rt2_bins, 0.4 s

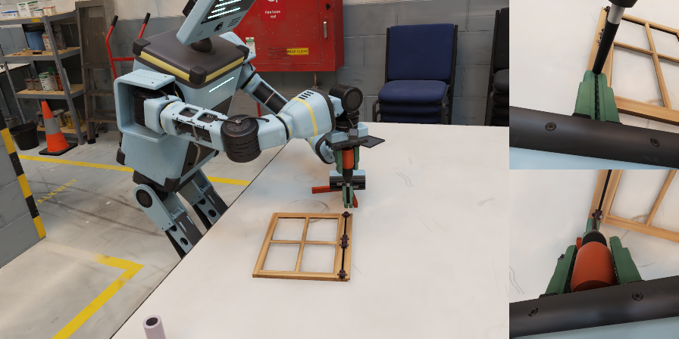R 597 -104 175, 0 0 -100, -77 -64 0, 38. L 593 -93 47, 25 -91 -34, -96 -27 0, 2. Base. Camera 908 -1286 755, -42 81 -42, 91 41 -11

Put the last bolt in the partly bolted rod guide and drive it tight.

0 128 128 128 128 128 187 255 128 128 128 128 128 128 248 128 128 128
